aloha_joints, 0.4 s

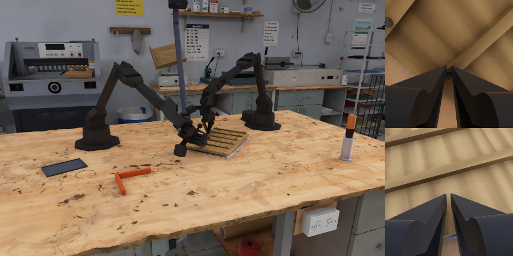R joints 42 35 90 57 59 -109, 338 -26 796, -35 65 -67, 88 47 0, 4. L joints 73 21 96 0 63 -23, 182 58 803, 0 0 -100, 99 -12 0, 5. Camera 1417 -471 1230, -90 33 -29, 34 94 1
[1.282, 0.375, 1.678, 0.002, 1.093, -0.409, 0.07, 0.728, 0.603, 1.563, 1.002, 1.022, -1.909, 0.05]

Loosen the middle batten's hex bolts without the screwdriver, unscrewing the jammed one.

[1.283, 0.378, 1.673, 0.002, 1.100, 0.381, 0.00, 0.728, 0.603, 1.563, 1.002, 1.022, -1.909, 0.05]
